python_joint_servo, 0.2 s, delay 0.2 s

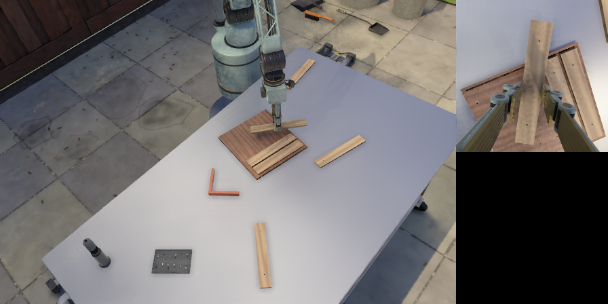R joints 99 31 121 3 23 -84, -63 -660 82, 0 -9 -100, -28 -96 9, 41. Torso joints 10. Base. Camera -580 -1758 1404, 15 61 -78, 93 -36 -10
arm.servo_j([1.719, 0.541, 2.105, 0.049, 0.408, -1.473])
arm.gripper.move(0.041)
torso.move(0.010)
base.move(0.000, 0.000, 0.000)

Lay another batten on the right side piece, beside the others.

arm.servo_j([1.797, 0.564, 2.057, 0.094, 0.421, -1.902])
arm.gripper.move(0.025)
